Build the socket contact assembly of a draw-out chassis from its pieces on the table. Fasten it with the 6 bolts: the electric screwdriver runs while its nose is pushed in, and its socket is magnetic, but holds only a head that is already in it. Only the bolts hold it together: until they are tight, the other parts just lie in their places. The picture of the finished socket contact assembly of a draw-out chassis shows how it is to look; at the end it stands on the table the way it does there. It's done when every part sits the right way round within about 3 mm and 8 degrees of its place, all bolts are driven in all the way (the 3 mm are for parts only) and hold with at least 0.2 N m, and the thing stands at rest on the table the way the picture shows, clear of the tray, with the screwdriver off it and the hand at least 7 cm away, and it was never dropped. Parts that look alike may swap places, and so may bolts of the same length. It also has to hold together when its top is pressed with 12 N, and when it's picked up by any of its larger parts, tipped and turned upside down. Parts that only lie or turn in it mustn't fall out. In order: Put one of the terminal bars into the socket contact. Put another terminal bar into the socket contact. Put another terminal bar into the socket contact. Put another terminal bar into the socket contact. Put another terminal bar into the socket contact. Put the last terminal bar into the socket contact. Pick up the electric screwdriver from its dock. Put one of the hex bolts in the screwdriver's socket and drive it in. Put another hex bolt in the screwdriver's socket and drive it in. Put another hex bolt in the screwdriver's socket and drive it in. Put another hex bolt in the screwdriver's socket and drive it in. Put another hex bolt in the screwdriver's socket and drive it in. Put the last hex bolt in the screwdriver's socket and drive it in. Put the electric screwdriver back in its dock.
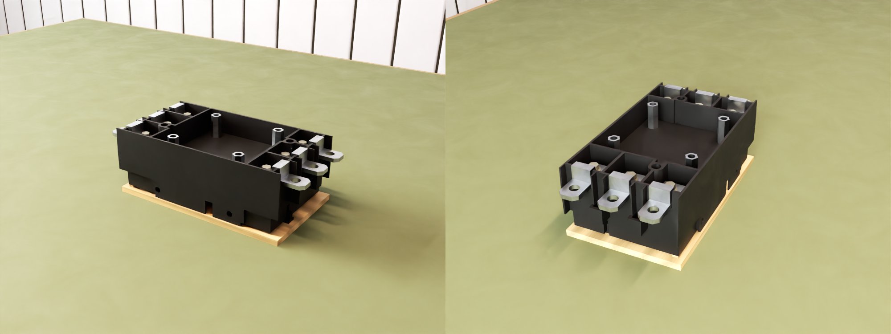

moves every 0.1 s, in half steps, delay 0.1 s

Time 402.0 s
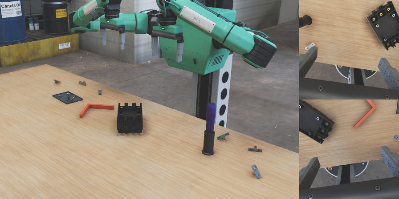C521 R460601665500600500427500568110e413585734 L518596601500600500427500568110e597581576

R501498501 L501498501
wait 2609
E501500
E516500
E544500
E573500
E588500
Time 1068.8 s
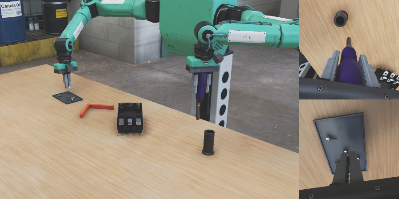C521 R397666709509599486574503568004e417577800 L546619576498600504403499476034e640569583

R530496419469510479500 L405496563511518509500
R530498419471510478500 L404498561510518510500
R532502420471510478500 L404500559510518510500
R529502417471510475500 L402502557511518512500e411504485
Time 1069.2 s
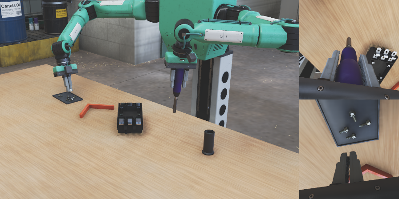C521 R403665691522591466579504561004e415579794 L525619588493599512401494489034e623568577

R526500420472510477500 L405500554510518513500
R524496427475508480500 L405500552508518512500
R521494438479506484500 L405502552508518512500
R519494454488504490500 L404506553510518513500e409514501
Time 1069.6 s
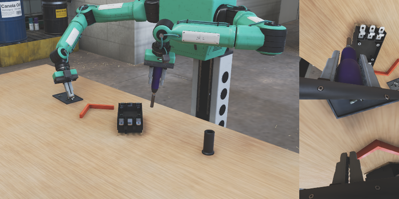C521 R408665674533578447583502555004e414586787 L505620600488597520401487501034e604570575

R515496469494502494500 L405508554508518514500
R510496485 L405506557508518514500
L410506556508516514500
L410506556508516514500e415520518
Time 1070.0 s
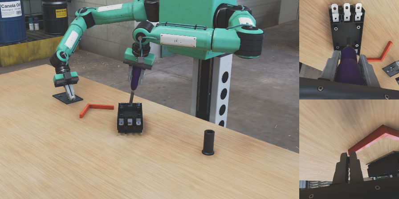C521 R411665667536573442584500554004e413588782 L484622611483594528403478513034e585573576

Re499500496 L410508556508516514500
L407508556505516514500
L408508554507516516500
L410518556507516516500
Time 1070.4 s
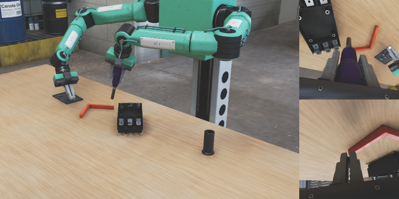C521 R411664667536573442584500554004e413588782 L465624623478591536408468523034e568576581

L408516554507516516500
L407516556505516517500
L407516556505514517500
L412518556505514517500
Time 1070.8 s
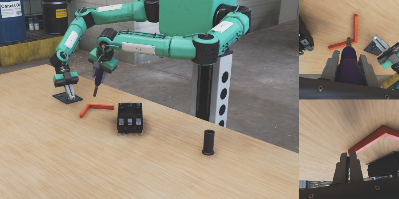C521 R411665667536573442584500554004e413588782 L445628635473586543415458532034e550583589

L419520558505514514500e428526558
Re499502496 L431522552504510513500
L444520540
L463514527501502504500
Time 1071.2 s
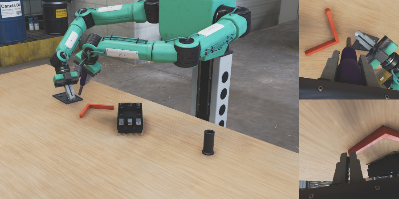C521 R411665667536573442584500554004e413588783 L427633647470582549423449538034e536589601

L483514517
L497506506
L503500500
hold
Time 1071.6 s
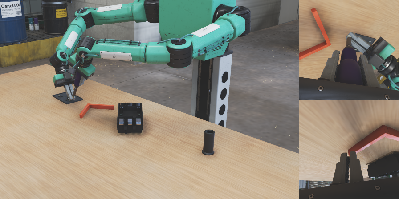C521 R411665667536573442584500554004e413588782 L421636651469581550424448538034e531591606

R503496500
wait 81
L501498499
L500502497
L499504499
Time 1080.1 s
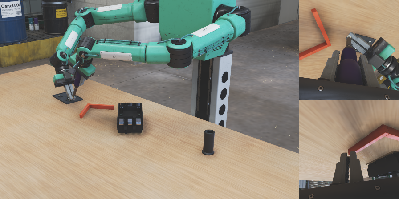C521 R411665667536573442584500554004e413588782 L421637651469581550424447538034e531591606

L499502499
hold
L503498500
L501498501
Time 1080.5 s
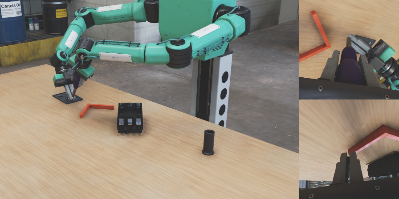C521 R411665667536573442584500554004e413588782 L420638651469581550424447538034e530592607

L500498500
L499498499
L503500497
L507500499
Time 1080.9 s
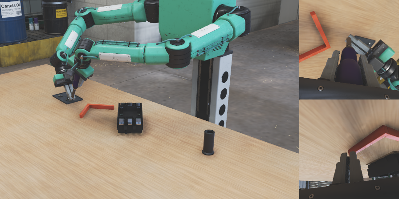C521 R411665667536573442584500554004e413588782 L420638650469581550424448538034e529592608

L510498502
hold
L504496504
L500496506
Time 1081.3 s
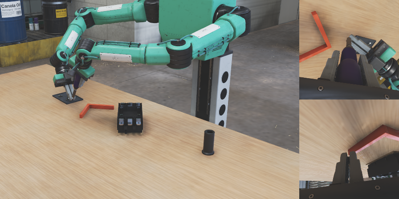C521 R411665667536573442584500554004e413588782 L421638650469581550424447538034e530592607

L497496503
hold
L501500499
hold
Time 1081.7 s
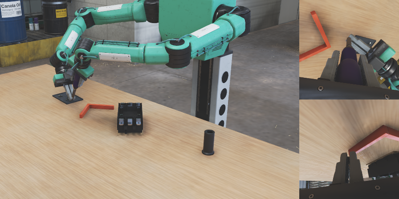C521 R411665667536573442584500554004e413588782 L420638651470581550424448538034e529592608

L504498502
L504496502503488494500
L504498502512464480500
L504498502522444468500
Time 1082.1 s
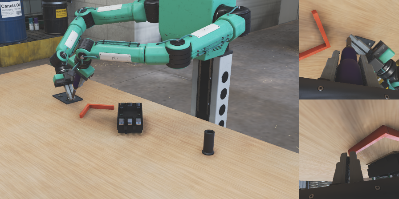C521 R411665667536573442584500554004e413588782 L420638651469581549420450533034e530592607

L504500502523438464500e496492501
L504498502525438462500
L504498502525438462500
L504498502525438462500
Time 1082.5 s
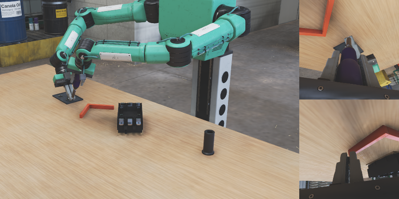C521 R411665667536573443584500554004e413588782 L421638650469581549405472486034e530590607

L504498502524436461500e496490504
L504498502518454472500
L504500502504488493500
L501502501496510507500
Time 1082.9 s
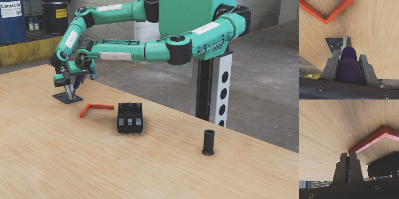C521 R411665667536573442584500554004e413587782 L421638650469581549414498450034e530588606

L501500501494512508500
L501500501
hold
hold
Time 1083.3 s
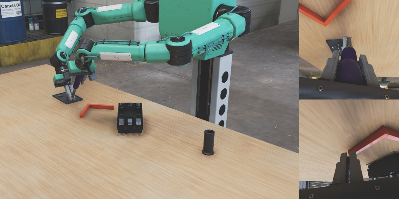C521 R411665667536573443584500554004e413587782 L421639650469581549411493455034e530589606

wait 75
L506496503
L508492503
L508494503500500500500
hold
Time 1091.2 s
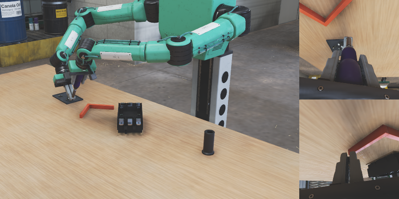C521 R411665667536573442584500554004e413587782 L421638651469581549411492455034e530589606

L503500503
L503502503
L501502501
L500500500
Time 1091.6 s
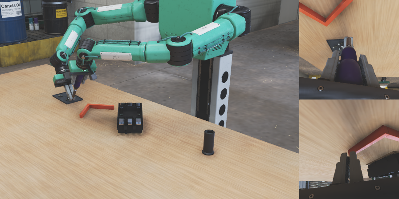C521 R411665667536573443584500554004e413587782 L421638651469581549411493455034e531589606

L503500500
L507500504
L508500506
L504498507
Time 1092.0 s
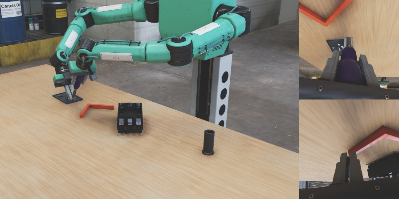C521 R411665667536573443584500554004e413587782 L422639651468581549411492455034e531589606

L500496506
L497496503
L497498500
L500500500
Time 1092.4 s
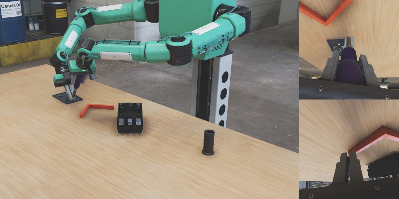C521 R411665667536573443584500554004e413587782 L421638651469582549411493455034e530589606

L504502502
L506500503
hold
L503500503497504503500
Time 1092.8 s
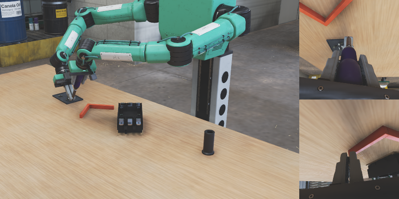C521 R411665667536573443584500554004e413587782 L421638651468581549411493455034e530589606

L503500503490526515500
L501500501481548529500e494506508
L501500501477560536500
L501500501476564539500
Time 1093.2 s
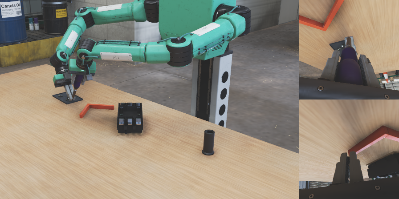C521 R411665667536573443584500554004e413587782 L421638651468581549405477477034e531590606

L503500503476564539500
L501500501475564538500e493508507
L503500500475562538500
L501498499478558535500
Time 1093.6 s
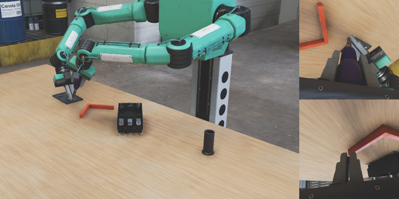C521 R411665667536573442584500554004e413588782 L421639651468581549416452525034e530592607

L503496497490526515500
L504498499500496494500
L504500502503488492500
hold
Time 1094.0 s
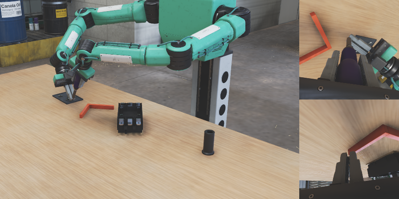C521 R411665667536573442584500554004e413588782 L421639651468581550425447539034e530593607

L503500500499498499500
L504498499
hold
hold
hold
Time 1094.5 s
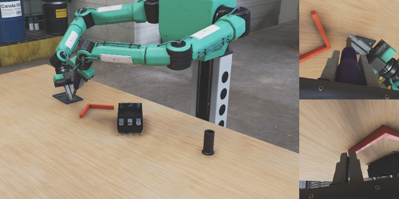C521 R411665667536573442584500554004e413588782 L421639651468581550424447538034e530593607

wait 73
R503496500500500500514
R503496500500500500511
hold
hold
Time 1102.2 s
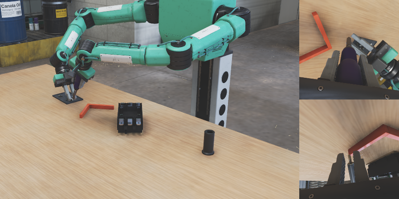C521 R411665667536573442584500554015e413588782 L421640651469581549424448538034e530593607

hold
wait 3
R501496504 L504492499
R495486513 L510482493
R488474520501504499497 L517468486500498497500
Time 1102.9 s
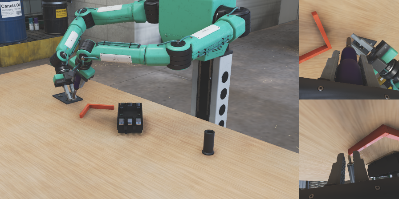C521 R411665667537573442584500554015e413588783 L421639651469581549424448538034e530593607

R485470525509512495507 L532456481497492491500e512464480
R485474528517520492500 L546448478493484484500
R485482528523526489500 L557452482491478479500
R488492528526528489500 L563462487491474476500
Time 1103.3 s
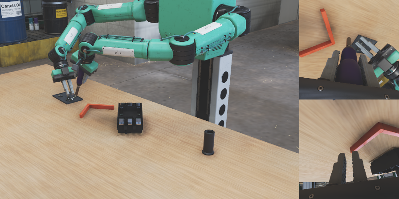C521 R408660672535575444588494547012e413584786 L426632647471584545419453535034e534586602

R487496529526530489500 L567470492489472474500
R487498532526530489500 L568474493488470476500
R487496532524530491500 L569478495486470477500e522452482
R488496531523530492500e499482501 L567480497488472478500
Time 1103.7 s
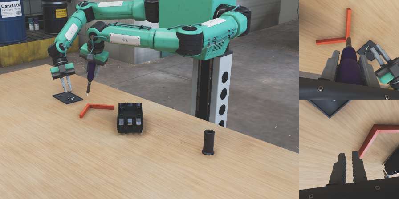C521 R404659678530582452595480525012e414580788 L439625645478592533406471520034e540576596

R488498531523532492500 L568482496486470480500e517454489
R489504532524532493500e500498503 L568488496486470480500
R487498529523532495500 L564482494485470481500
R489500529523534495500 L565488496483470483500
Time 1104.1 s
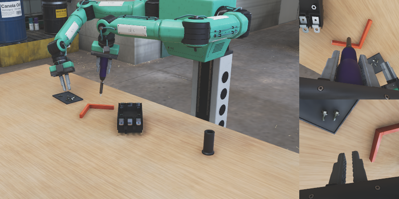C521 R401660685525588460596472499012e414578791 L453623644487597519401486501034e544566593

R489506529521534493500 L569500495483468483500
R487502529520534495500 L565502496483468485500
R487504529520534498500 L555514500485474487500
R489504529521534499500 L544522502488480490500
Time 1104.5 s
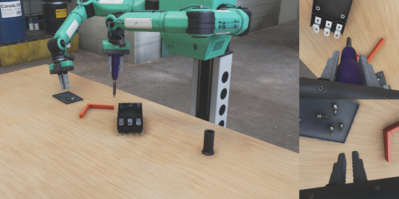C521 R398660691520593468591470471012e414575791 L466622643495600506402496480034e548558592

R491506528520534498500 L527524502
R491508528518536499500 L514520500499496499500
R489506527517536500500e497490491 L506510500
R489506527518536502500 L503500500e496506501
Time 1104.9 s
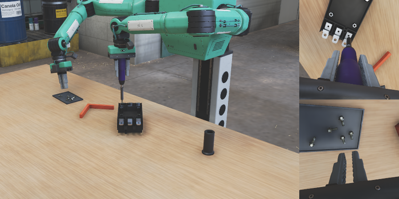C521 R395662697514596477580475445012e414573792 L472628643500600500404500471034e548558591

R488508528518536502500
R488512528517536503500
R488510525517536503500e496492490
R489512527515536505500
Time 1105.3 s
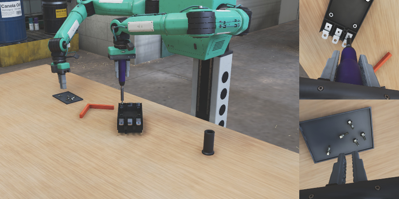C521 R392664703509599486562484424012e414572792 L472628643500600500404500471034e548559591

R490514524514536506500
R491518525514536506500
R494520520513532505500
R497522514510526504500
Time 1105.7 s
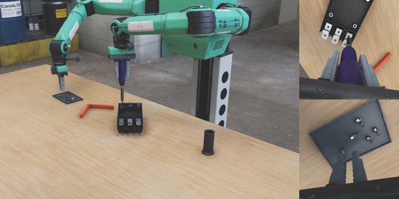C521 R390668708503600495541495409012e414572790 L472628643500600500404500471034e548559591

R501524507507516504500
R504524504
R504514502501502501500
hold
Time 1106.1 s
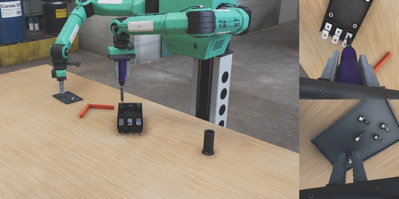C521 R389674710500600501528500404012e413573788 L472628643500600500404500471034e548559591

hold
hold
hold
hold
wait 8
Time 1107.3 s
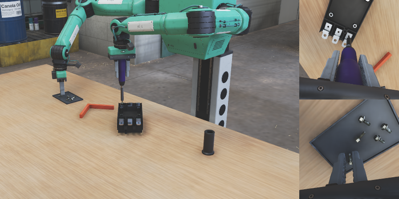C521 R389674710500600501528501404012e413573788 L472628643500600500404500471034e548559591

hold
hold
hold
hold
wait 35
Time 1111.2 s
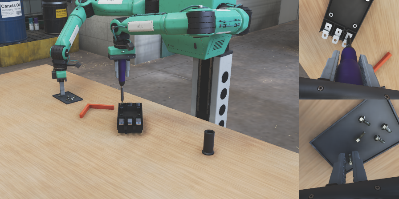C521 R389674710500600501528501404012e413573788 L472628643500600500404500471034e548559591

hold
hold
hold
hold
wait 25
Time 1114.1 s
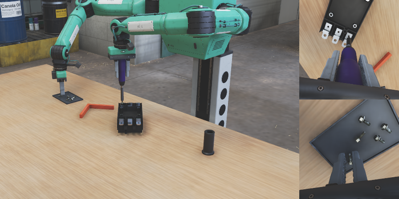C521 R389674710500600501528501404012e413573788 L472628643500600500404500471034e548559591

hold
hold
hold
hold
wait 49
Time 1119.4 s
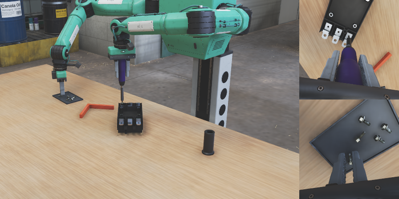C521 R389674710500600501528501404012e413573788 L472628643500600500404500471034e548559591

hold
hold
hold
hold
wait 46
